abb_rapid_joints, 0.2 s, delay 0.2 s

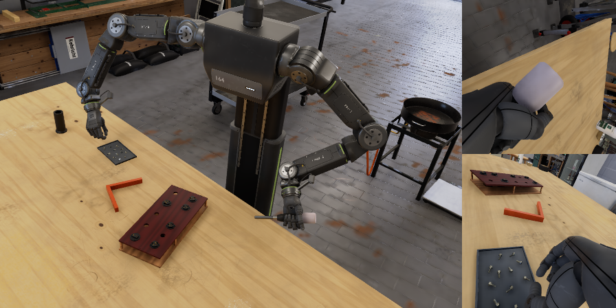R joints 14 86 -79 71 1 50 72, 244 -505 823, -19 32 -93, 85 52 0, 3, tips 15 28 91, 15 50 92, 5 37 62, -9 34 56, -18 33 50. L joints -25 53 -43 116 -51 -75 -91, 311 350 857, 95 28 12, 1 -42 91, 0, tips 30 -55 86, 17 -30 59, 4 -29 59, -8 -25 56, -18 -24 54. Torso joints 816. Base. Camera 1280 594 1787, -73 -37 -57, -50 86 8
T_ROB_R: MoveAbsJ [14.2,86.5,-79.4,71.1,1.1,50.0,72.3], vmax, fine, tool0;
T_ROB_R: g_MoveTo 2.7;
T_ROB_R: Set_thumb [14.6,28.1,90.8];
T_ROB_R: Set_index [15.4,50.3,91.9];
T_ROB_R: Set_middle [5.3,36.6,62.1];
T_ROB_R: Set_ring [-8.7,33.8,55.8];
T_ROB_R: Set_little [-17.5,32.7,49.9];
T_ROB_L: MoveAbsJ [-25.3,52.9,-42.9,115.9,-51.5,-75.2,-91.3], vmax, fine, tool0;
T_ROB_L: g_MoveTo 0.0;
T_ROB_L: Set_thumb [30.2,-54.9,85.6];
T_ROB_L: Set_index [16.7,-29.9,59.3];
T_ROB_L: Set_middle [4.5,-28.7,59.2];
T_ROB_L: Set_ring [-7.9,-25.3,55.6];
T_ROB_L: Set_little [-18.1,-24.4,54.1];
Set_torso [816.1];
Set_base [0.0,0.0,0.0];

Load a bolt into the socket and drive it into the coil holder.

T_ROB_R: MoveAbsJ [12.9,86.5,-79.8,71.1,4.9,49.0,71.0], vmax, fine, tool0;
T_ROB_R: Set_thumb [14.5,28.2,90.8];
T_ROB_R: Set_middle [5.3,36.2,62.4];
T_ROB_R: Set_ring [-8.8,33.8,55.9];
T_ROB_R: Set_little [-17.2,32.7,49.1];
T_ROB_L: MoveAbsJ [-25.3,53.1,-42.8,116.1,-51.1,-75.2,-91.5], vmax, fine, tool0;
T_ROB_L: Set_thumb [28.2,-60.0,82.5];
T_ROB_L: Set_index [18.6,-39.1,46.5];
T_ROB_L: Set_middle [4.1,-37.6,48.0];
T_ROB_L: Set_ring [-7.8,-35.3,43.5];
T_ROB_L: Set_little [-17.6,-32.8,36.6];
Set_base [0.0,0.2,0.0];
